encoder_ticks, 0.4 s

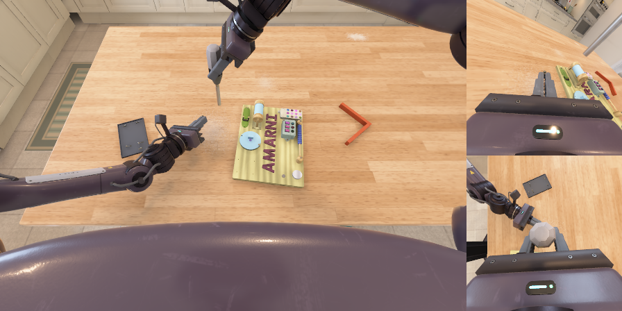R joints 102 22 -99 79 -55 29 68, 566 51 271, 0 57 -82, 100 0 0, 34. L joints 44 53 -96 101 32 -15 -98, 556 105 70, 83 -48 -28, -36 -85 39, 2. Torso joints 711. Base. Head 0 62. Camera 121 1 642, 47 0 -89, 0 -100 0
3213,2299,925,2942,1418,2377,2817,34,2548,2649,952,3200,2412,1881,938,2,711,0,0,2048,2047,2754

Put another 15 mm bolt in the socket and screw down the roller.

3214,2300,925,2943,1418,2377,2818,0,2498,2515,903,3088,2641,1972,630,0,711,0,0,2048,2048,2752
